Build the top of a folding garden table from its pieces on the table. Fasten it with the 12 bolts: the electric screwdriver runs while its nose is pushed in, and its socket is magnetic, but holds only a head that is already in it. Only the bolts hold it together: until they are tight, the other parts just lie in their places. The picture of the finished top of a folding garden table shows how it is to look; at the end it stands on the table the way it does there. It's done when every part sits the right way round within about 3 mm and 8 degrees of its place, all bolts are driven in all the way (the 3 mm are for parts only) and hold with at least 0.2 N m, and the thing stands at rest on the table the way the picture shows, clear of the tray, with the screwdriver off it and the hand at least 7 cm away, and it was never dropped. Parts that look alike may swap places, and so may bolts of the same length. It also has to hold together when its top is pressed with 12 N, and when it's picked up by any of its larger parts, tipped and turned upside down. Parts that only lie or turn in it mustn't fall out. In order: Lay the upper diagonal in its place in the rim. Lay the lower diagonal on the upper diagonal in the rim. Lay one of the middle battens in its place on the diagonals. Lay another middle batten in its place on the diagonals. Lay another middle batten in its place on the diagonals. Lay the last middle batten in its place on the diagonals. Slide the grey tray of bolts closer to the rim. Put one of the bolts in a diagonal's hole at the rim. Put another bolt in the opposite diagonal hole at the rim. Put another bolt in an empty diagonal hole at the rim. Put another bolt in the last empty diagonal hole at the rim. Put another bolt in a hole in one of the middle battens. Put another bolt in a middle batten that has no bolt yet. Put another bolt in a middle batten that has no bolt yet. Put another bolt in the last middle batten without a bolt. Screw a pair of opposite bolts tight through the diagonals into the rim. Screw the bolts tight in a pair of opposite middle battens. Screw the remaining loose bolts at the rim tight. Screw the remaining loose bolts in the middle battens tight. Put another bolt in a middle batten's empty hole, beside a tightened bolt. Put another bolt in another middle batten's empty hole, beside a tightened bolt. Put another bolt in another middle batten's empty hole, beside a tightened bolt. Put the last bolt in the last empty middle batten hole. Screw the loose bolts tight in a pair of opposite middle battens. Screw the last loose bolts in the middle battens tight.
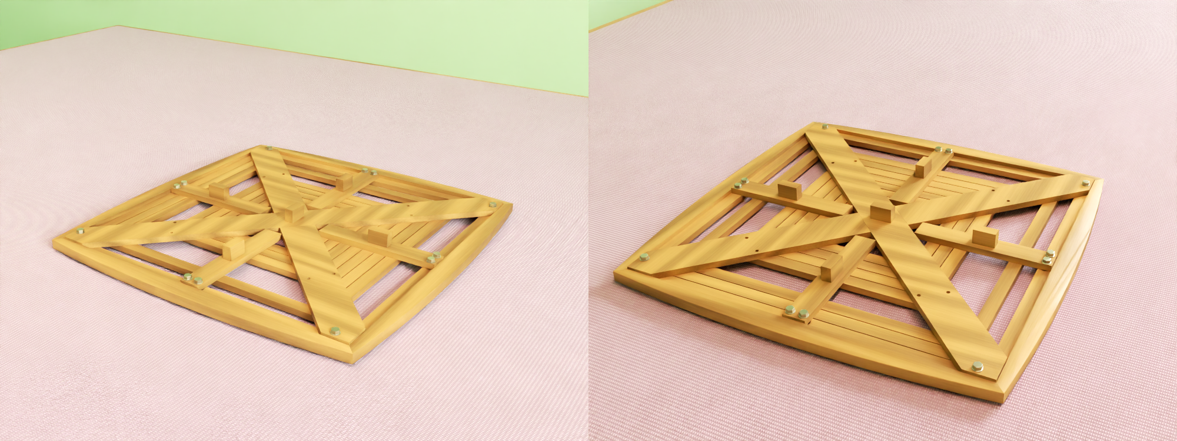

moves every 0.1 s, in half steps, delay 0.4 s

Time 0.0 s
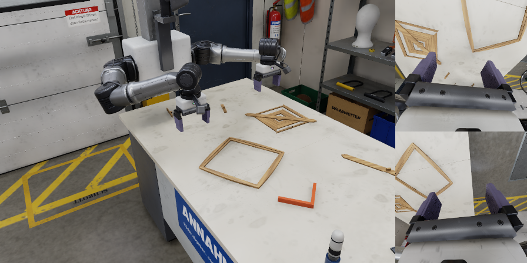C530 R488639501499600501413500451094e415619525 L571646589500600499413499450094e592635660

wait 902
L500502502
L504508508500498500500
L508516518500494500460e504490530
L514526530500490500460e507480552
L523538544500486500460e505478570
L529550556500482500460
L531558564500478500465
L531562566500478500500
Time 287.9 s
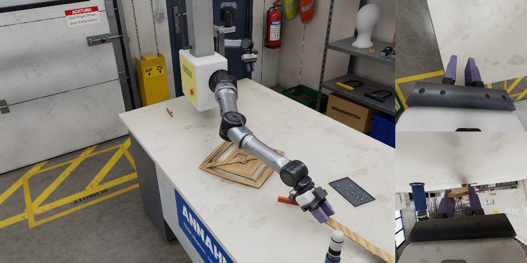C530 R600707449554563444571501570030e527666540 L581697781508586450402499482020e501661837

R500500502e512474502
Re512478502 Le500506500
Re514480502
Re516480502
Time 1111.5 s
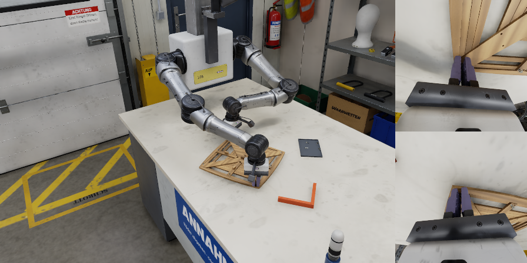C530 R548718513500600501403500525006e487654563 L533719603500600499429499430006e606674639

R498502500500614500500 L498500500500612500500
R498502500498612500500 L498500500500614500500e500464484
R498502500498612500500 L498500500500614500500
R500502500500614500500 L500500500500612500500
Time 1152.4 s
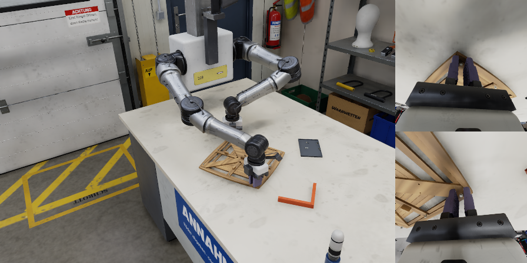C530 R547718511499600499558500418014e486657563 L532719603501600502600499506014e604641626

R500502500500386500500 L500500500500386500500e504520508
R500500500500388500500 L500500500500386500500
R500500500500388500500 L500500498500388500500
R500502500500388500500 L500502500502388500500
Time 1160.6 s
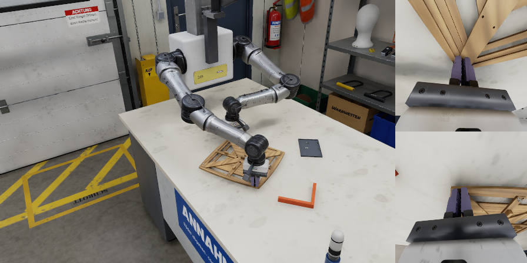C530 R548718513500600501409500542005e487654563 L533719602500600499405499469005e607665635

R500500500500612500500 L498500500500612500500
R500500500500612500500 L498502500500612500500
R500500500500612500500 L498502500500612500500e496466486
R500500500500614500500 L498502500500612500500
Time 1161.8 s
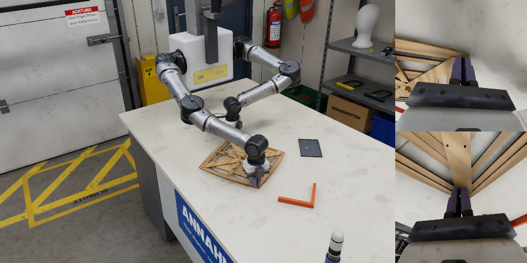C530 R548718511501600498599499514005e486655563 L531719602500600502563499578005e605646628

R500500500500614500500e504506506 L500500500500556500500
R500502500500612500500 L500500500500516500509
R498502500502612500500
R498500500500598500500
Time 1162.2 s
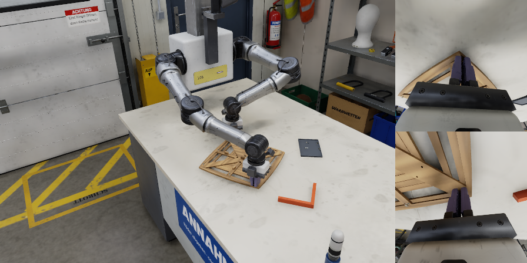C530 R548718511500600499575499434005e486656563 L532719603501600502600499503005e603640626

R498500500500556500500
R498500500500518500509 L500500500500486500500
L500500500500444500500
L500500500500404500500e506514506
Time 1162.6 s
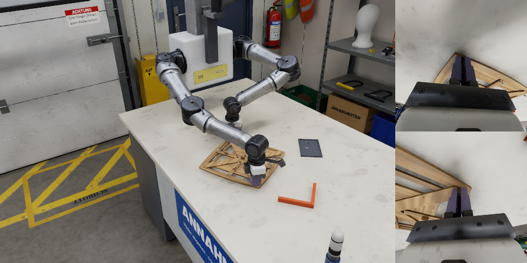C530 R547718511499600500499500400005e487657564 L532719603502600501598499479005e603639626

L500500500500390500500
R502500500500486500500 L498500500498388500500
R502500500500444500500 L500500500500388500500
R500498500500404500500 L500500500500388500500e506522506
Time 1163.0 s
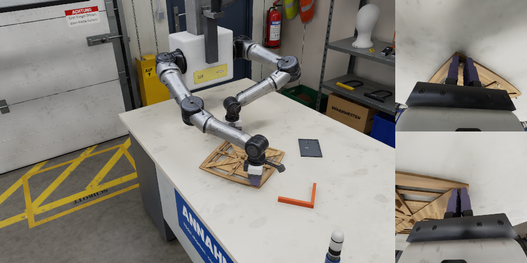C530 R547718512499600500474500403005e487657564 L532719603501600502600499498014e603640626

R500498500500390500500 L500500500500388500500
R500500500500388500500 L500500500500388500500
R500498500500386500500 L500500500500388500500
R500500500500386500500 L500500500500388500500e502524508
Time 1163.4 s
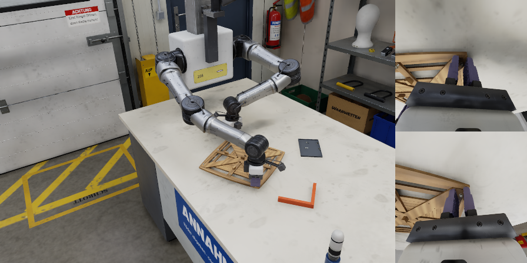C530 R547719511499600500493500400014e487656564 L531719602500600502568499573014e605645628

R500500500500388500500 L500500500500388500500
R500500500500388500500 L500500500500386500500
R500500500500388500500 L500502500500386500500
R500500500500388500500 L500502500500388500500e500528510
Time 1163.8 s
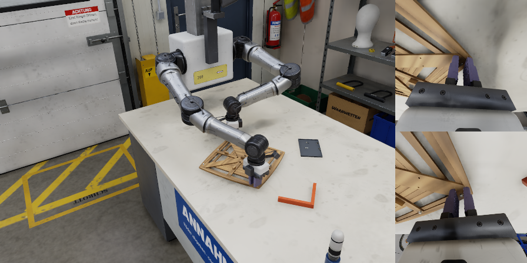C530 R547718511499600499570500429014e486657563 L532719601499600501489499599014e606651630

R500500500500386500500 L500500500500388500500
R500500500500386500500 L500498500500388500500
R500500500500388500500 L500500500500388500500e500532512
R500500500500388500500 L500500500500390500500
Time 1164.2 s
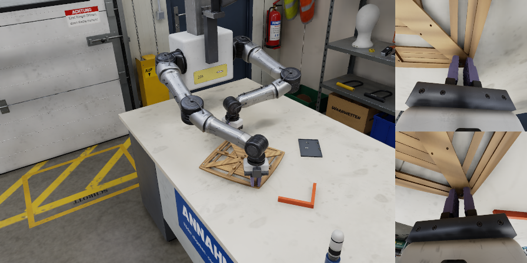C530 R548718511500600499600500506014e486656563 L533719601499600499417499556014e607657632

R500500500500388500500 L500500500500388500500
R500500500500388500500 L500502500500388500500
R500500500500388500500 L500502502500388500500e494534514
R500500500500388500500 L500500500500402500500
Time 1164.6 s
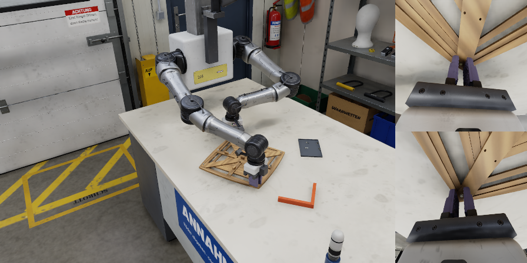C530 R549718512501600500551500586014e486655563 L533719602500600499407499464014e607666635

R500500500500388500500 L500500500500446500500
R500500498500388500500
R500500498500388500500 L500500500500498500500
R500500500500386500500
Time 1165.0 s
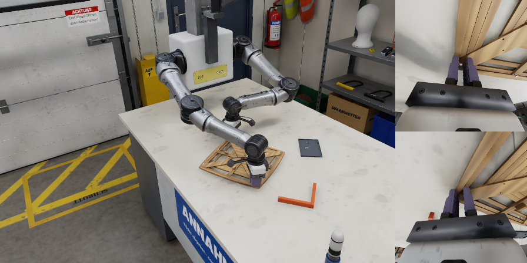C530 R549718512501600500478500598014e486655563 L533719603501600499456499410014e606672638

R500500502500386500500
R500500500500388500500
R500500500500388502500
R502500500500402502500
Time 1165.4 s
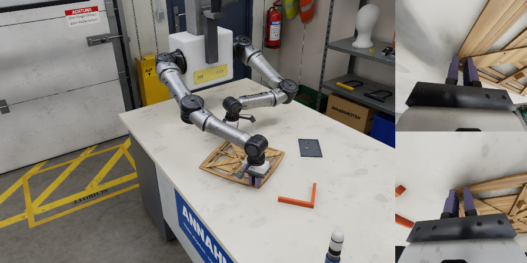C530 R548718513501600501412500548014e486655563 L533719603501600499479499402014e605674639

R502500500500444500500
hold
L498500500
hold
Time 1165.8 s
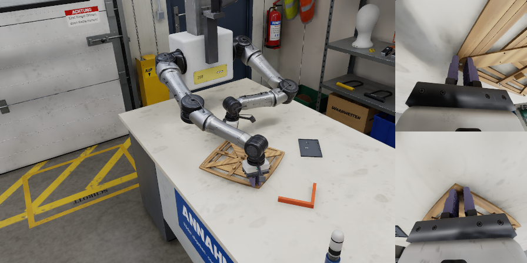C530 R547718512499600501406500465014e486654563 L533719603501600499479499402014e605674639

R500500500500500500500
hold
hold
hold
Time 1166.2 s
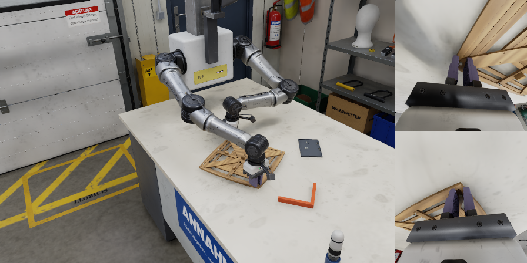C530 R547718512499600501418500443014e487654563 L533719603501600499479499402014e605674639

hold
hold
hold
hold
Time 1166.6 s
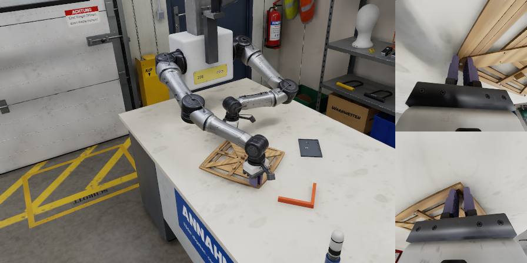C530 R547718512499600501418500443014e487654563 L533719603501600499479499402014e605674639

hold
hold
hold
hold
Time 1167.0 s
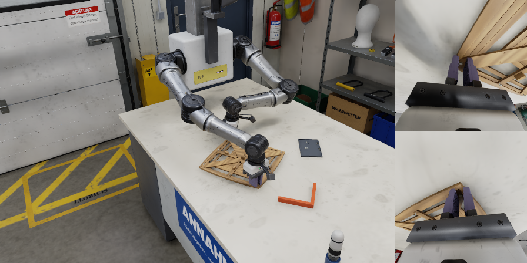C530 R547718512499600501418500443014e487654563 L533719603501600499479499402014e605674639

hold
hold
hold
hold
